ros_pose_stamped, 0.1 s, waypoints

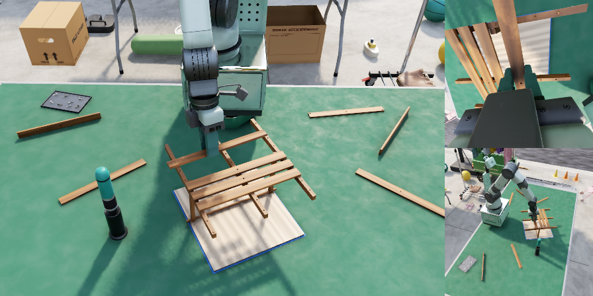R 409 -28 205, 14 7 -99, -88 -46 -15, 23. Camera 1165 22 910, -73 -2 -68, -2 100 0
pose: {position: {x: 0.4092, y: -0.0278, z: 0.2051}, orientation: {x: -0.853, y: 0.517, z: -0.039, w: 0.067}}
gripper: {position: 0.0231}

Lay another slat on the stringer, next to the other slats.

pose: {position: {x: 0.4196, y: -0.0040, z: 0.1944}, orientation: {x: -0.851, y: 0.519, z: -0.040, w: 0.068}}
gripper: {position: 0.0001}
